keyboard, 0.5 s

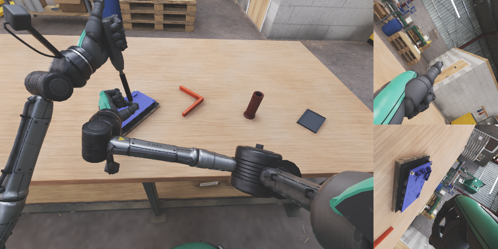R -146 365 393, 52 26 81, -85 19 49, 0, tips 18 40 106, 19 54 107, 6 45 63, -10 43 56, -22 42 51. L -116 159 435, 88 -16 45, 46 0 -89, 0, tips 67 -95 80, 21 -39 73, 5 -33 68, -11 -32 67, -29 -43 74. Base. Head -18 42. Camera 517, 3 76 65, 100 -4 0

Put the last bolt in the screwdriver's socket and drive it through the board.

R> r2
